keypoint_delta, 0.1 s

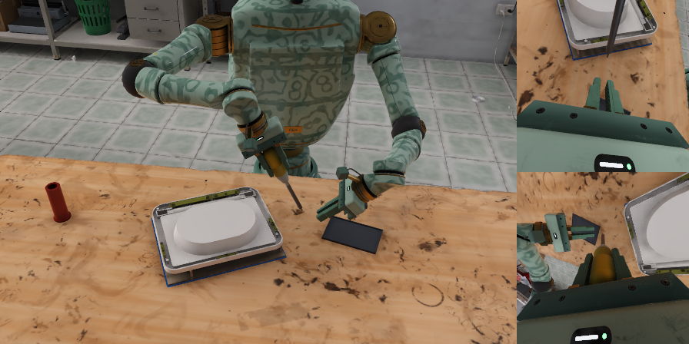R 49 707 957, 44 90 -5, -89 43 -15, 33. L 168 850 945, -71 70 9, 15 3 99, 11. Base. Camera 937, 0 60 80, 100 0 0

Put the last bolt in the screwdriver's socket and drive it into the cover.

R497493495437531508494497519 L513484498515513502507507504 B500500500
